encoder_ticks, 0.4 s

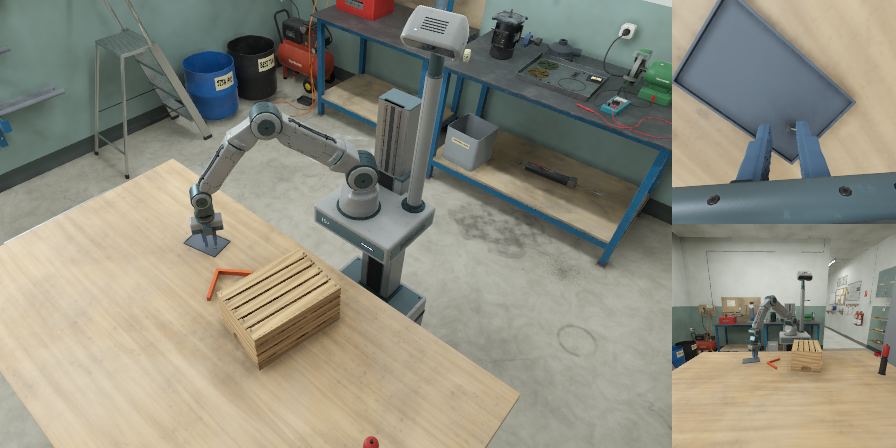R joints 43 50 6 93 -9 37 -89, 494 -345 33, 0 0 -100, -84 54 0, 22. Torso joints 507. Base. Camera 1187 840 1351, -56 -47 -68, -66 75 2
2537,2616,2122,3111,1950,2470,1034,22,507,0,0,2048

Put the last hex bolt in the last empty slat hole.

2601,2629,2213,3110,1834,2479,747,18,507,0,0,2048
